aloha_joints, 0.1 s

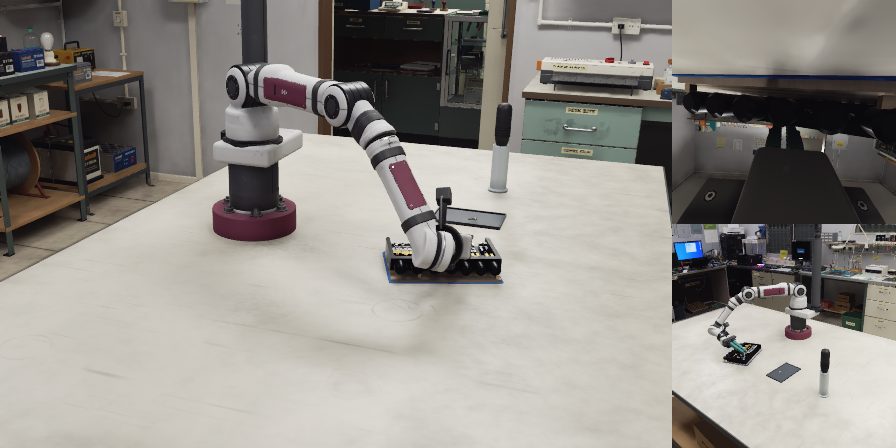R joints 33 82 55 12 123 -8, 425 -40 46, -2 96 -27, -100 -2 0, 6. Camera 661 -1350 532, -32 89 -33, 94 34 1
[0.567, 1.440, 0.969, 0.205, 2.153, -0.146, 0.08]

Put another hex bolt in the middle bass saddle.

[0.567, 1.450, 0.959, 0.205, 2.153, -0.146, 0.01]
